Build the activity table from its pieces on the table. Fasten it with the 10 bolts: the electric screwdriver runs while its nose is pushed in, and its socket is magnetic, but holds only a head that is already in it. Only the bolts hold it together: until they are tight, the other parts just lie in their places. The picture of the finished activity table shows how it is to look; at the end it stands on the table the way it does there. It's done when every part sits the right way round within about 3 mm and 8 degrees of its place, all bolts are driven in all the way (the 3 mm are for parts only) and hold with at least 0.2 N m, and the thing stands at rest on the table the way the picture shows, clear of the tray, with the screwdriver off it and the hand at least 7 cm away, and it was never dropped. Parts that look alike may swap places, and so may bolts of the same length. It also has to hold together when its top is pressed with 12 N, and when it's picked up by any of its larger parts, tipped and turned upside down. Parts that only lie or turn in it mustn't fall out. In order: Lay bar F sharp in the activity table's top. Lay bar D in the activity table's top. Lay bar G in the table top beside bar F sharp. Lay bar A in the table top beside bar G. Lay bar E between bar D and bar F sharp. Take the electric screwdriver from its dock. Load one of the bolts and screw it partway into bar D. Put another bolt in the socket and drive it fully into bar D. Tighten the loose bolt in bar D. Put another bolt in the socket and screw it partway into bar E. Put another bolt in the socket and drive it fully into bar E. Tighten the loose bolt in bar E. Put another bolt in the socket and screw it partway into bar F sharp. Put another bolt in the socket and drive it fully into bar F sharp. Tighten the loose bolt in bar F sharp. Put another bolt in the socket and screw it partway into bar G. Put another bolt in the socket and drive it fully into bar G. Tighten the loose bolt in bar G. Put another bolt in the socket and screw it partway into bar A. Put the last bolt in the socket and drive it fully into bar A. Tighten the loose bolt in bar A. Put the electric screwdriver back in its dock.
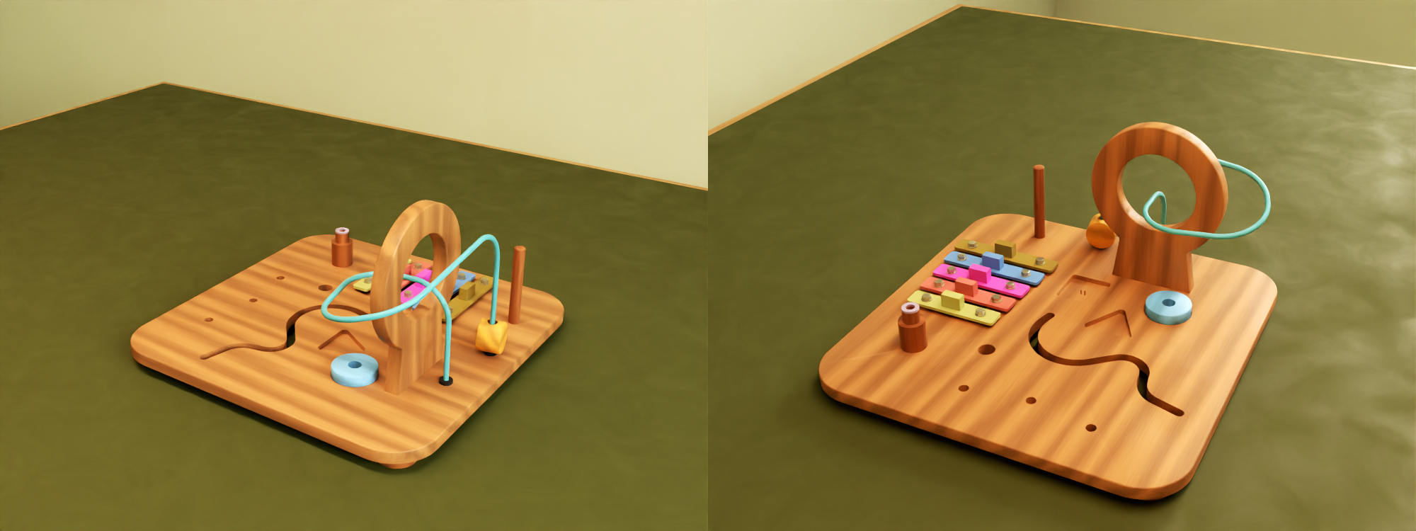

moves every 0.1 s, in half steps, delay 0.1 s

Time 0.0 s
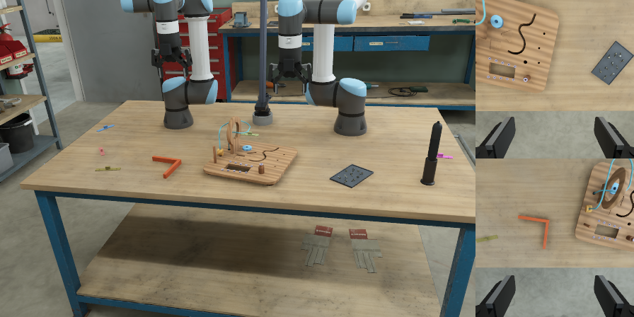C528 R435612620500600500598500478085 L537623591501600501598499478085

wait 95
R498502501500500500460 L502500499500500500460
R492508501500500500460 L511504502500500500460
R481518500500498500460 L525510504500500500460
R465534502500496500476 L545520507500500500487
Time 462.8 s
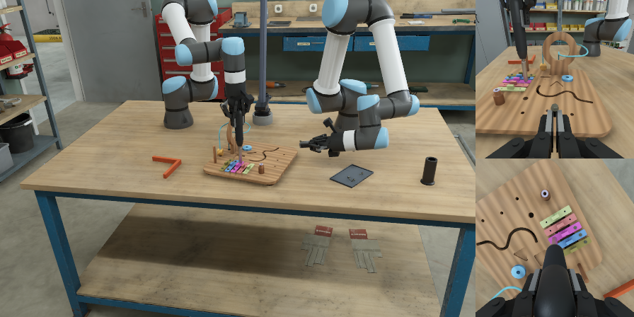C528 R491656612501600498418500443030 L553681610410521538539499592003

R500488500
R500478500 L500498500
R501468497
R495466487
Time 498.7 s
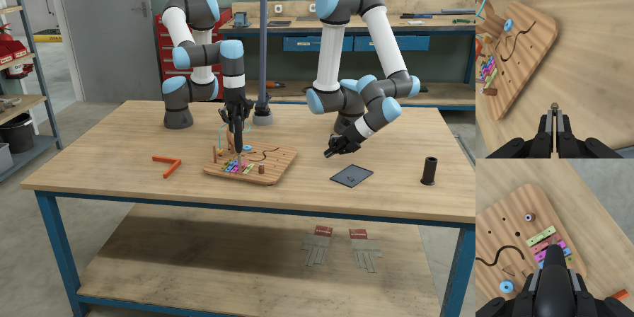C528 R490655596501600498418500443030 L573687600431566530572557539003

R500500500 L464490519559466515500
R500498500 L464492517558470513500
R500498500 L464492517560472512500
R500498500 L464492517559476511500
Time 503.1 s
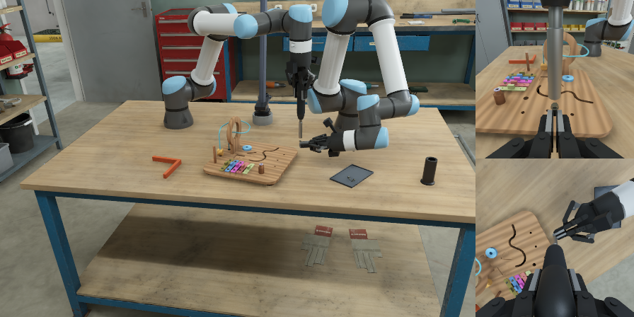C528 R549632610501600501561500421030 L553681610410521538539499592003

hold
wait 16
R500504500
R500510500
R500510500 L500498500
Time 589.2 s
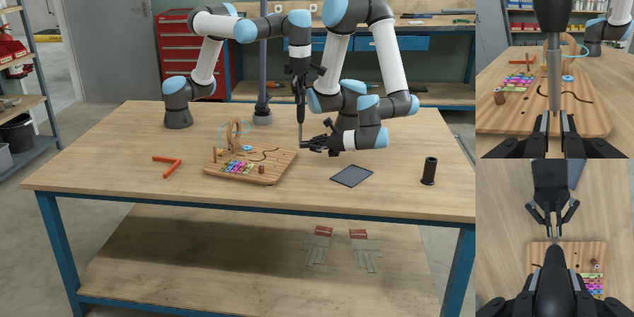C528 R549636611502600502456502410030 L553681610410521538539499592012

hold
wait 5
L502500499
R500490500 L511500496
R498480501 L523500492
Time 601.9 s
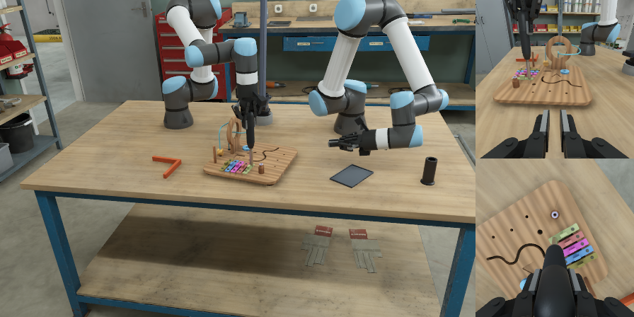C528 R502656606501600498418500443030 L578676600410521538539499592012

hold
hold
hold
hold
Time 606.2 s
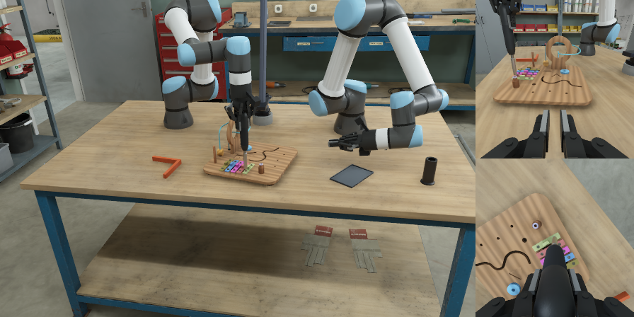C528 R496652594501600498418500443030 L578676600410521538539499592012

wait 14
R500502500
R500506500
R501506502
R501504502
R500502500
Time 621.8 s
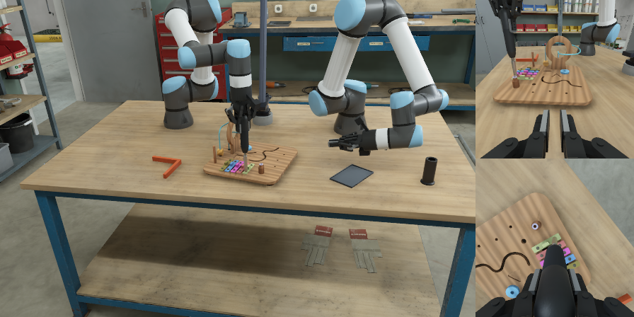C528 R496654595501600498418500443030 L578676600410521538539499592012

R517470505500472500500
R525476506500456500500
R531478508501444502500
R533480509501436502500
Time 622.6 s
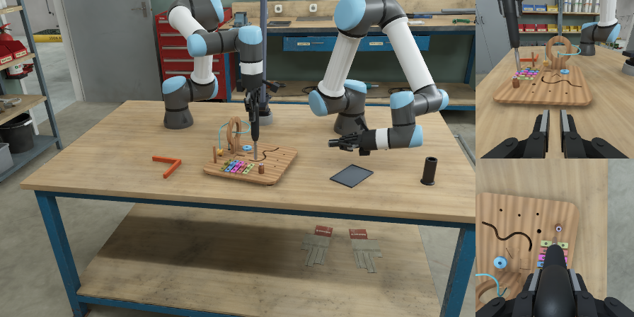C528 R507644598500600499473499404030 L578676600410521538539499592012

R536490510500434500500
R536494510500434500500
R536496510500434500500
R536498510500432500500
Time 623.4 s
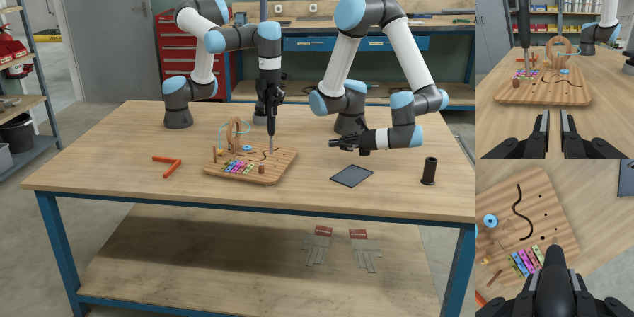C528 R523643602500600500573500431030 L578676600410521538539499592012

R535502509500434500500
R535506509501434502500
R535506509501434502500
R535506509502432499500
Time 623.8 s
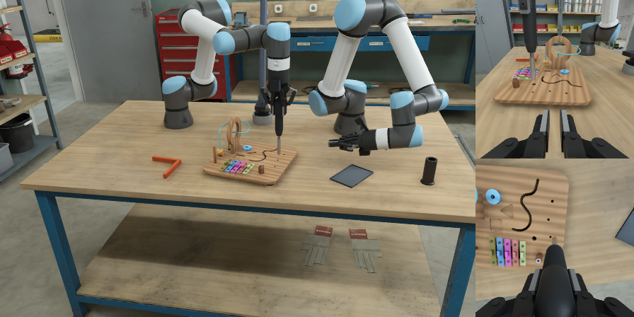C528 R530645604499600499595501469030 L578676600410521538539499592012

R535506509502432499500
R533506509500434500500
R534506513500434500500
R534506513502434499500
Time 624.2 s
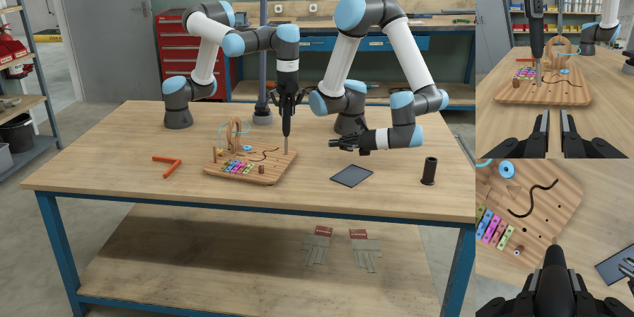C528 R538646606499600500597501526030 L578676600410521538539499592012

R534508511502432499500
R534506511502434499500
R536506510500434500500
R533506509500438500500
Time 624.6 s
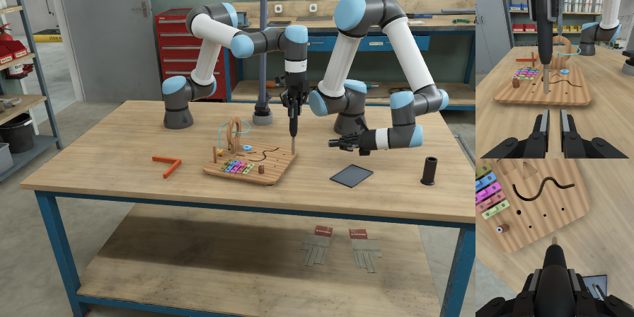C528 R545648609499600500576501565030 L578676600410521538539499592012

R526504508502448499500
R522502507502460499500
R514502503500474500500
R507498502500486500500
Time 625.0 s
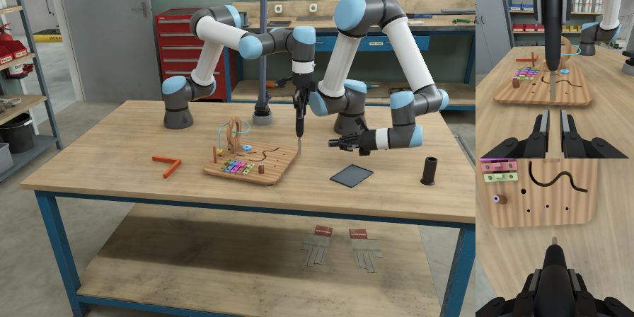C528 R551650610498600501545500589030 L578676600410521538539499592012

R503498501500494500500
hold
hold
hold
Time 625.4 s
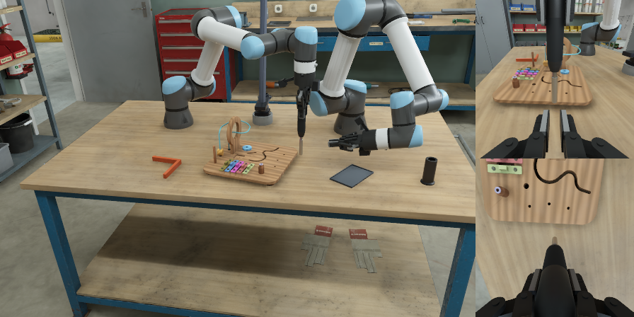C528 R552650611498600500539500592030 L578676600410521538539499592012

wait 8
L496496501500500500540
L492490503501500502540
L485480505501500504540
L476466509503500508518
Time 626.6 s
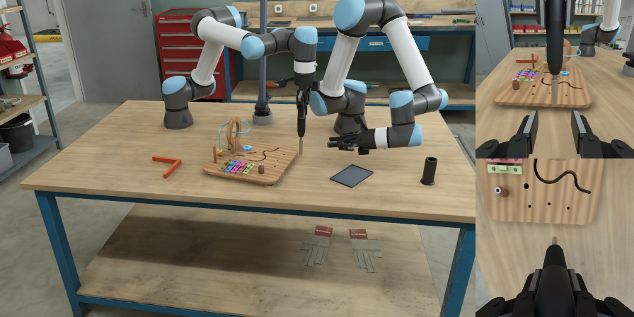C528 R552650611498600500539500592030 L577675600410520538539499592053

L467454514503500509500
L463448515506500511500
L465450515506500511500
L471458513503500509500
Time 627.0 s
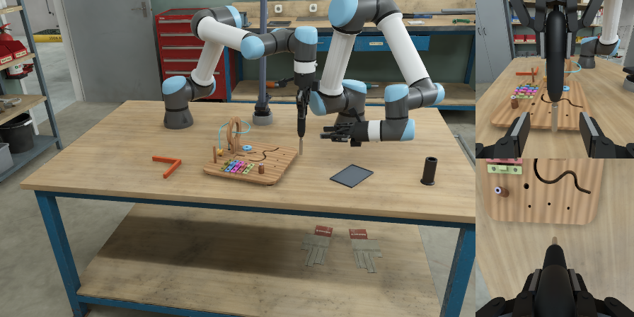C528 R552650611498600500539500592030 L570665603409513539539499592057

L478470510503500508500
L488482507
L492490503501500504500
hold
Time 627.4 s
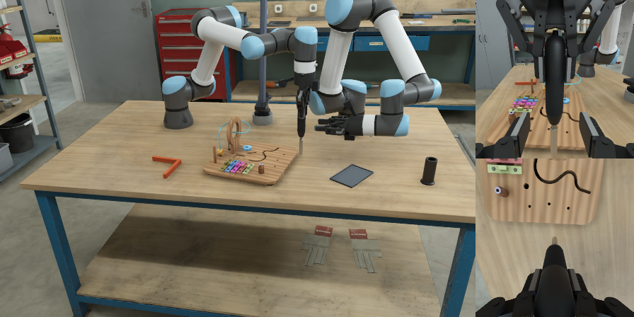C528 R552650611498600500539500592030 L566659605408509539539499592057

hold
hold
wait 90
L498500501
L491500503
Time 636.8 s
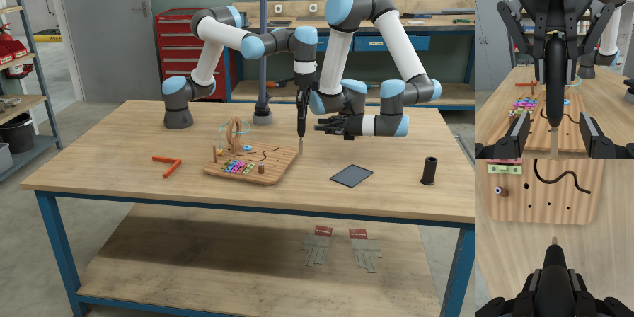C528 R552650611498600500539500592030 L566659605408508539539499592057

L479502507
L470504511
L465504515
L465504515
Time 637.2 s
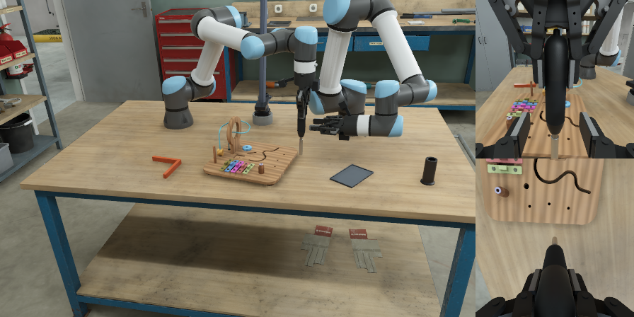C528 R552650611498600500539500592030 L561659607408508539539499592057

L463504515
L463502515
L465500515
L476500509
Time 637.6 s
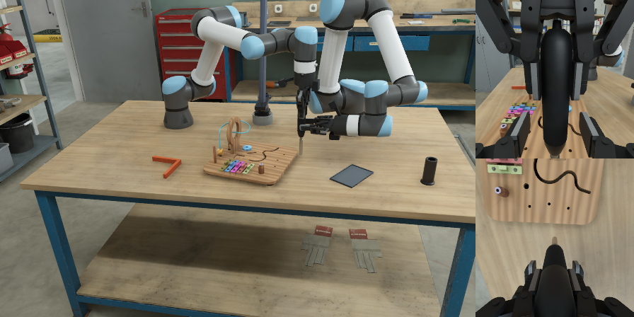C528 R552650611498600500539500592030 L553660610408508539539499592057

L484502508
L488502507
L491500503
L494500502
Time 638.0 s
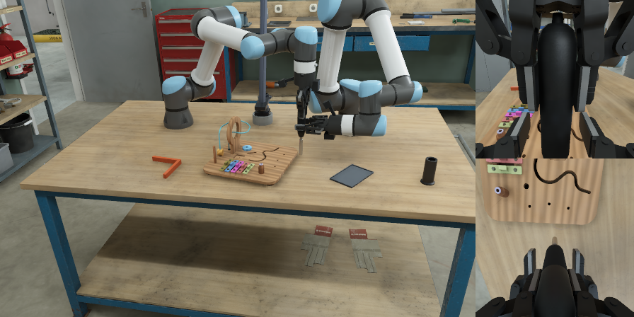C528 R552650611498600500539500592030 L549660612408508539539499592057

hold
hold
L500500500500500500460
L500500500500500500460
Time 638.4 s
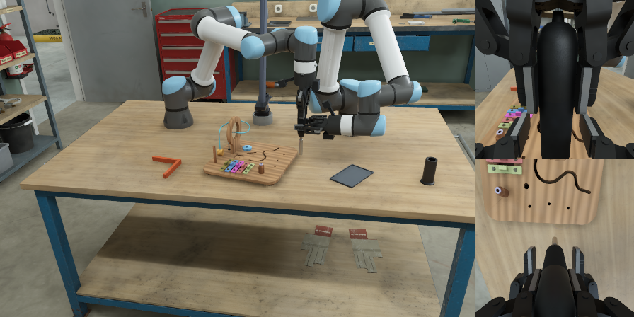C528 R552650611498600500539500592030 L548660612408508539539499592056

L500500500500500500460
L499500498500500500468
hold
R501500502 L500500500
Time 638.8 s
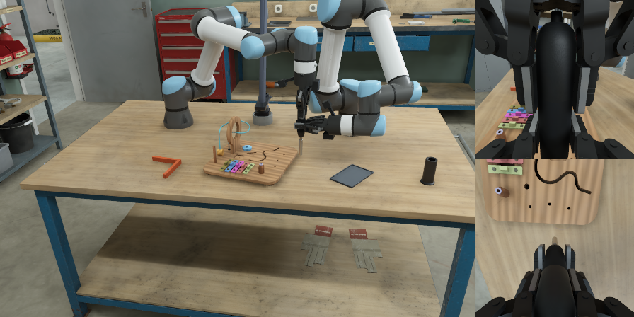C528 R552650610498600500539501592030 L548661612408508539539499592030

hold
hold
hold
hold
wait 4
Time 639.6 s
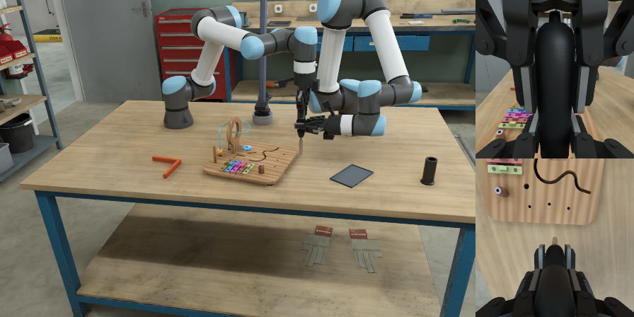C528 R552650611498600500539500592030 L548661612408508539539500592030

hold
hold
R500500500500500500526
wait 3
R500500500
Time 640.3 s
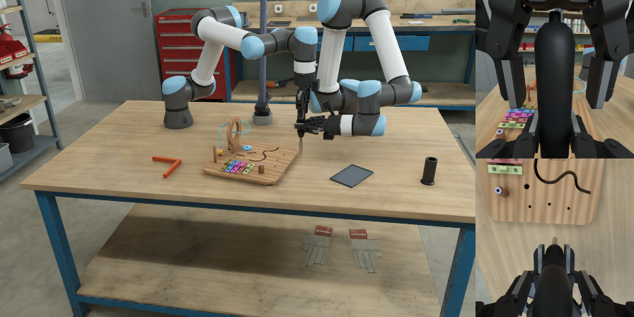C528 R552650611498600500539500592057 L548661612408508539539499592030

R500492500
R500482500
R500466500
R500450500
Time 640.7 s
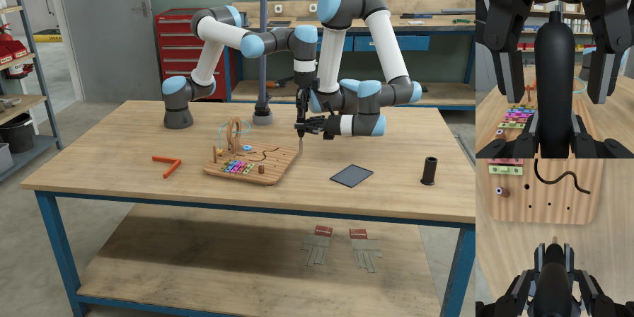C528 R552648611498600500539500592056 L548661612408508539539499592030

R500438500
R500434500
R500440500
R500448500
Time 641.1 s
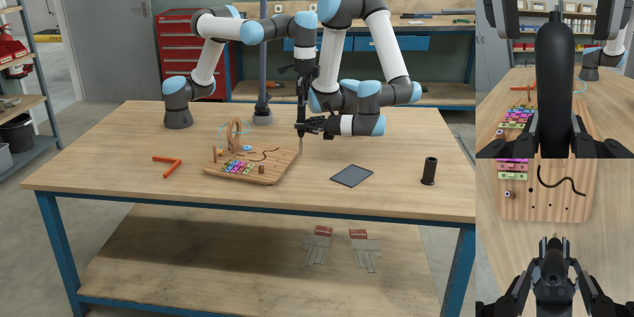C528 R552635611498600500539501592056 L548661612408508539539499592030

R500462500
R500474500
R500488500
hold
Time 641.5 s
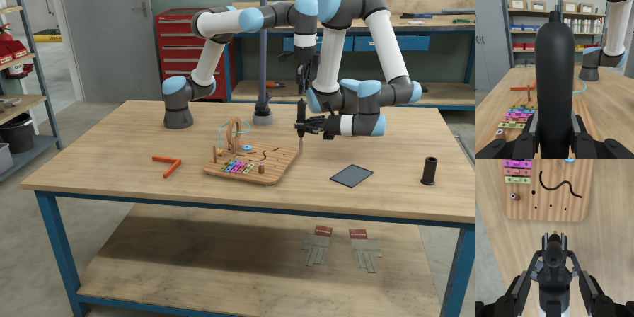C528 R552626611498600500539501592056 L548661612408508539539499592030

hold
hold
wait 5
L502498499
L509498497
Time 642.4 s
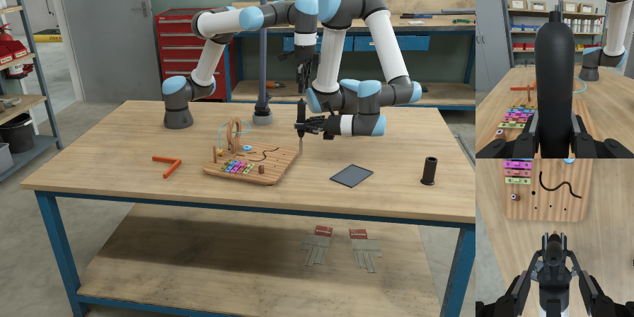C528 R552626611498600500539500592056 L548661612408508539539499592030

L521500493
L543500484
L564500477
L581500471
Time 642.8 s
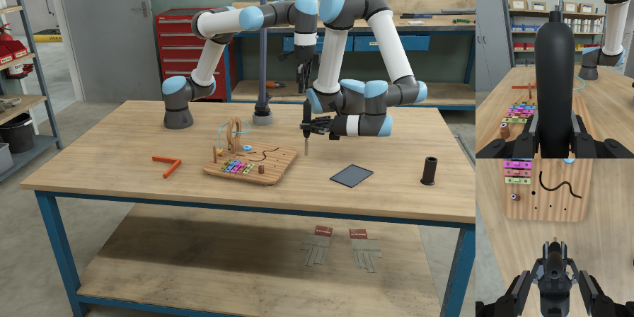C528 R552626611498600500539500592056 L555661609408508538539499592030

L588498466
L593498464499498498500
L593496462500494494500
L593492462498488490500
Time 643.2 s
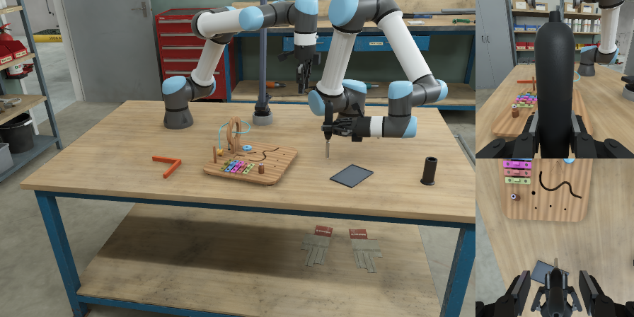C528 R552626611498600500539500592056 L575660602407509537537499593030

L593490462498482488500
L593484462499476485500
L593482462498470484500
L592480460496464484500
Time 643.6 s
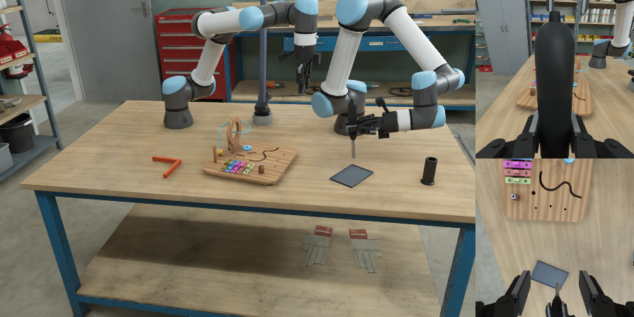C528 R552626611498600500539500592056 L595658594404519523522497597030

L594478460498462488500
L592478460497460491500
L591478458496460495500
L594478460496460499500
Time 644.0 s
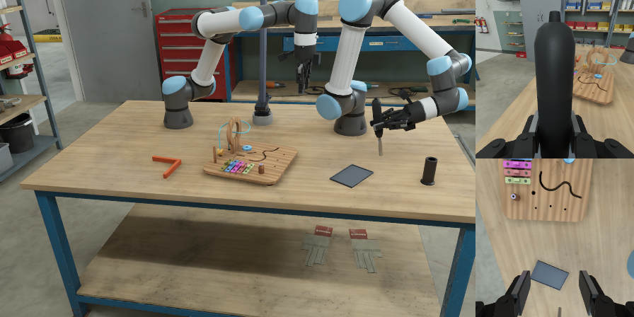C528 R552626611498600500539500592056 L615654585404527495494499600030

L593478462497460503500
L591476463496460506500
L593476462495462508500
L587478464493464511500
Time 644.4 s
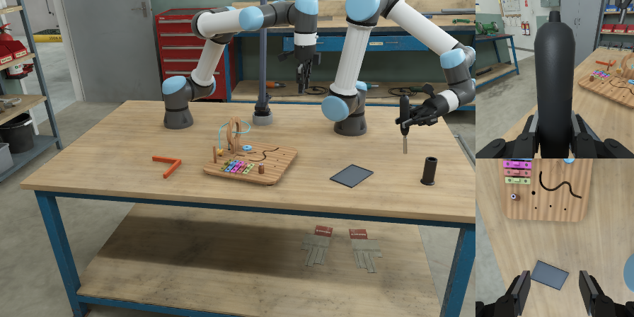C528 R552626611498600500539500592056 L635649577409524466465500594030

L579480465492468513500
L566484470493474515500
L556490478494480513500
L543500482495484510500
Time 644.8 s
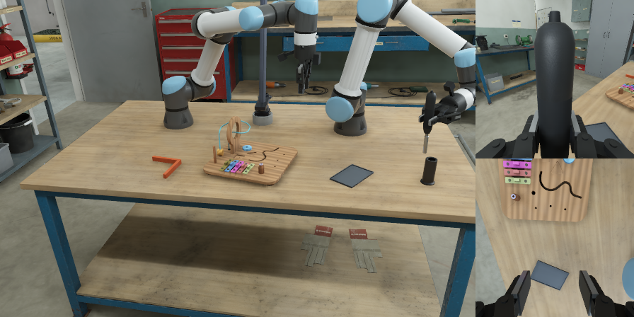C528 R552626611498600500539500592056 L651645570417514447446500584030

L531508487496488508500
L518514491498494505500
L509514497499496503500
L504508499
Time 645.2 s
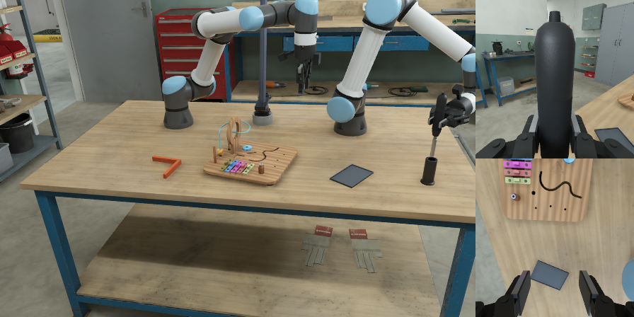C528 R552626611498600500539500592056 L657647567420509441440499580030

L502502499
hold
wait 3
L500502500
L500504500
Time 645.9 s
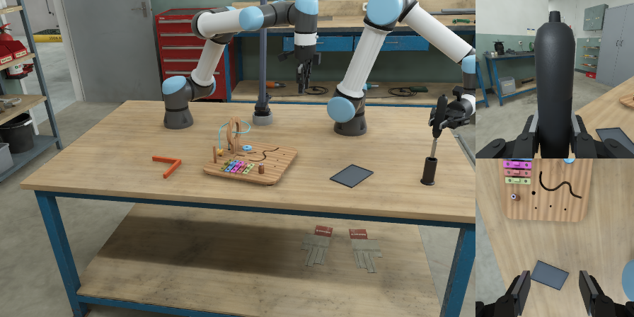C528 R552626611498600500539500592056 L657648567421508440440499580030

L500508500
L500508500
L500508500
L500508500
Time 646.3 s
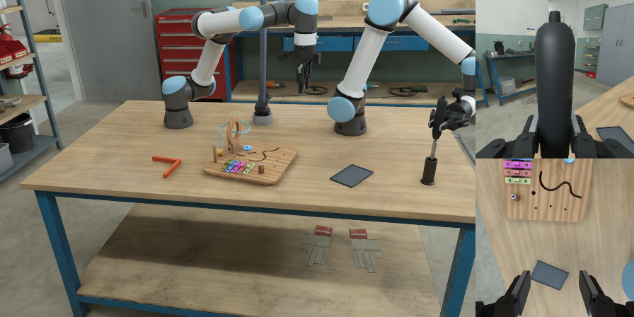C528 R552626611498600500539500592056 L657650567420508440440499580030

L500508500
L500508500
L500506500
hold
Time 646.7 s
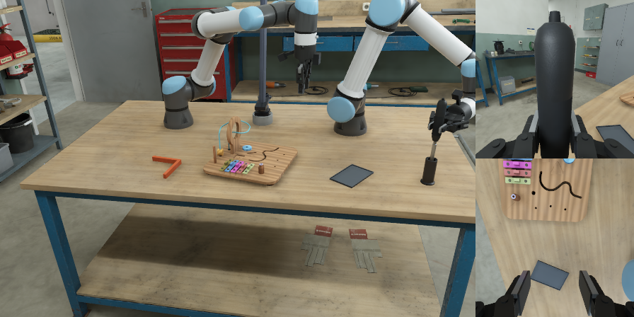C528 R552626611498600500539500592056 L657652567421508440440499580030

hold
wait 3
L500502500
L500510500
L500520500
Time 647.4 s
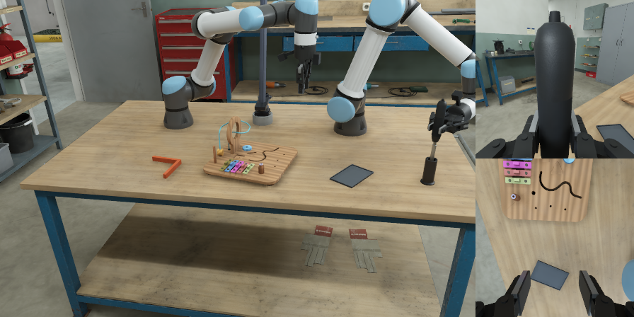C528 R552626611498600500539500592056 L657652567421509440440499580030

L498532501
L498542501
L500544500
L502538499
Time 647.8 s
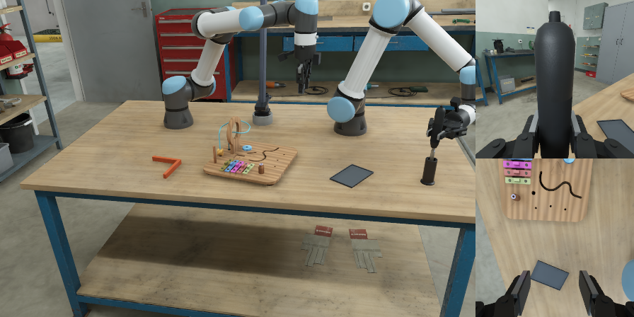C528 R552626611498600500539500592056 L657661567420508440440499580030

L500530500
L500522500
L499516498
L499512498
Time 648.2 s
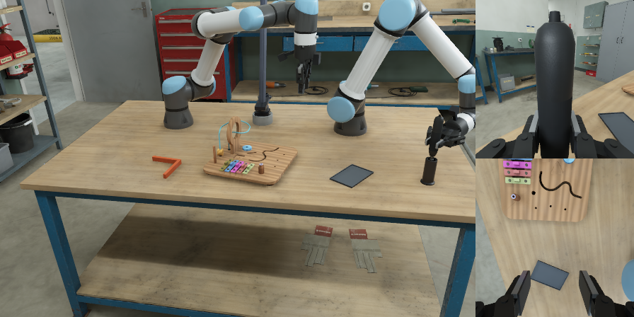C528 R552626611498600500539500592056 L657666567420508440440499580030

hold
hold
hold
hold
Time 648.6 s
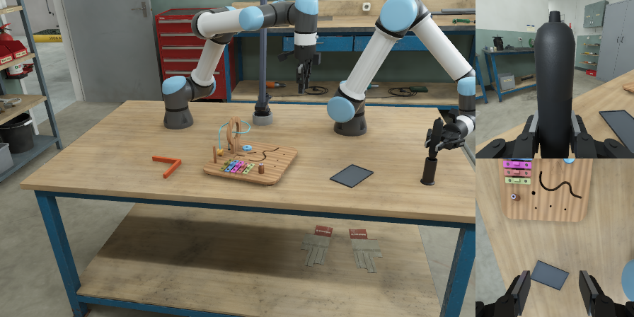C528 R552626611498600500539500592056 L657668567421508440440499580030

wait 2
L501504502
L501506502
L500508500
L499508498
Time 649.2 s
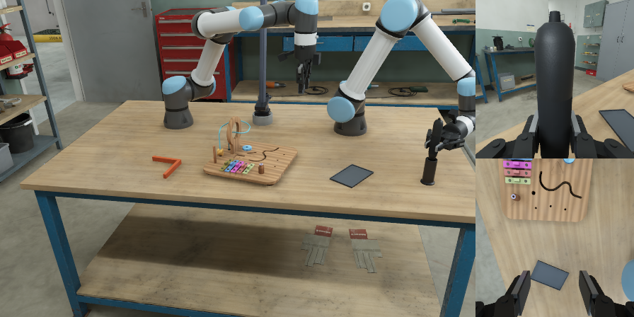C528 R552626611498600500539500592056 L657669567421508440440499580030

L500508500
L500508500
L500508500
L500508500
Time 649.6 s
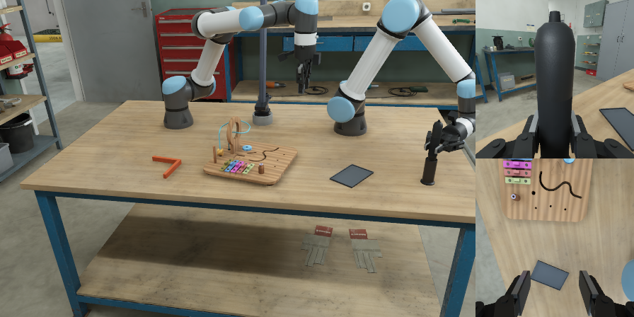C528 R552626611498600500539500592056 L657671567420508440440499580030

L500508500
L500498500
hold
hold
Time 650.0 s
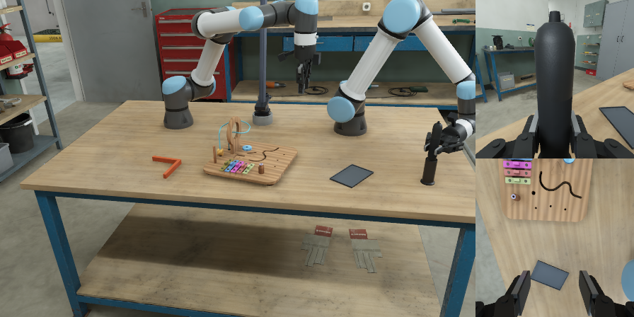C528 R552626611498600500539500592056 L657672567420508440440499580030

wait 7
L500500500
L500502500
L499502498500500500527
L499502498
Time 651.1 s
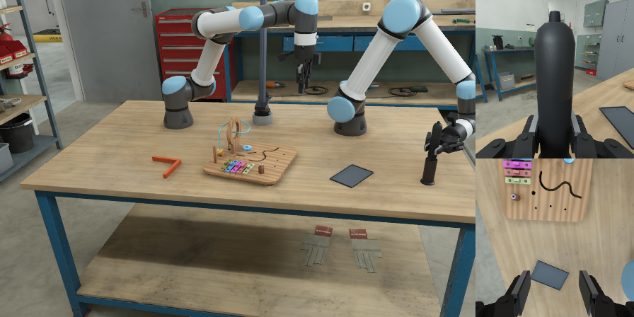C528 R552626611498600500539500592056 L657672567421509440440499580030

hold
hold
hold
L506500504
